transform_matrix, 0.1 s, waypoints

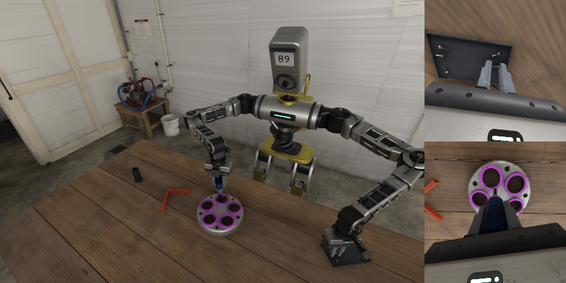R 442 -155 177, 0 0 -100, -25 97 0, 34. L 411 344 25, 0 0 -100, 57 -82 0, 16. Base. Camera 1021 246 854, -68 -50 -54, -55 83 -7
right matrix: -0.969 -0.248 0.001 0.442 -0.248 0.969 0.000 -0.155 -0.001 -0.001 -1.000 0.177; gripper: 0.034
left matrix: 0.819 0.574 0.000 0.411 0.574 -0.819 -0.002 0.344 -0.001 0.001 -1.000 0.025; gripper: 0.016
base: 0.000 0.000 0.000

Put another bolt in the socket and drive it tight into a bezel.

right matrix: -0.967 -0.255 0.000 0.442 -0.255 0.967 -0.001 -0.155 0.000 -0.001 -1.000 0.178; gripper: 0.023
left matrix: 0.920 0.391 0.000 0.405 0.391 -0.920 -0.002 0.342 -0.001 0.001 -1.000 0.029; gripper: 0.012
